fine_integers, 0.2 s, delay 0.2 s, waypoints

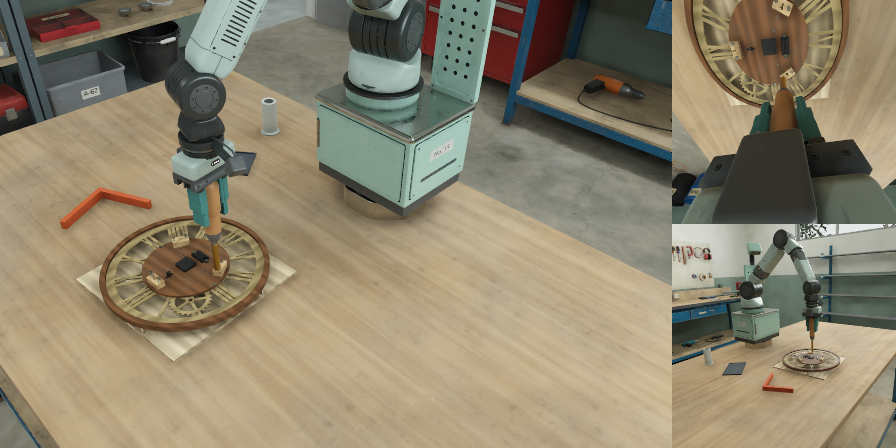R 446 -19 175, 1 0 -100, -99 -16 -1, 34. Camera 889 698 791, -57 -54 -62, -70 71 2
44599,-1892,17454,-23876,20334,-97,3405

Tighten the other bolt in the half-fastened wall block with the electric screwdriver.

44512,-1890,17133,-23885,20346,-69,19
